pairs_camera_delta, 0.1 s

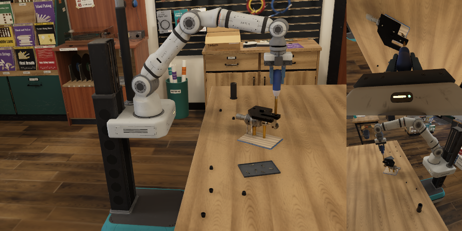R 447 -149 1484, 7 92 38, 98 0 -20, 34. Base. Camera 758, -7 -92 -38

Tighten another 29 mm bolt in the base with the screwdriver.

position x=-9 y=-8 z=+4 rotation rx=+0.2 ry=+0.0 rz=+0.2 grip=-33
